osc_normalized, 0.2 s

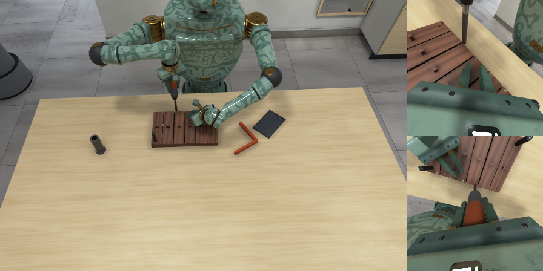R 393 -148 200, 0 0 -100, 50 -87 0, 34. L 426 -70 49, -61 -52 -60, -64 76 0, 20. Base. Camera 1361 -21 1190, -58 0 -82, 2 100 -1

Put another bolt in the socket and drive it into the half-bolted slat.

[0.007, 0.000, -0.017, 0.000, 0.000, 0.000, 1.00, 0.000, 0.000, 0.000, 0.000, 0.000, 0.000, 0.63, 0.000, 0.000, 0.000]
